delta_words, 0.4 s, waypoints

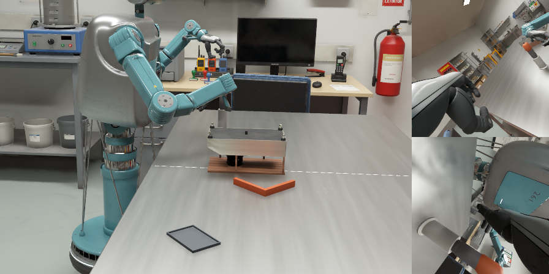R 47 434 2172, 34 39 85, -94 9 34, 0, tips 64 96 80, 23 80 105, 5 84 111. L 65 311 2617, 33 91 -27, -70 42 57, 15, tips 17 -25 106, 17 -68 108, 7 -44 74. Base. Camera 1323, 0 26 96, 100 -2 0

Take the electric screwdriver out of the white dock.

R right 23 away 20t500499500i500500500m500500500 L right 0 open 1t500500500i500501500m500500499 B500500500
